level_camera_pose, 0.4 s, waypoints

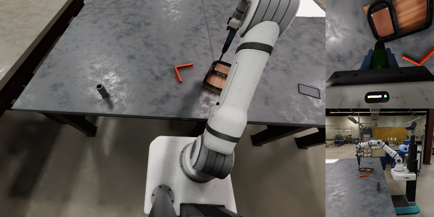R 380 467 695, 1 100 -1, -69 0 -73, 31. Base. Camera 658, 0 88 48, 100 0 0
R595617424501600499431500427031 B500500500

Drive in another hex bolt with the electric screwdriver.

R595617424501600499431500427000
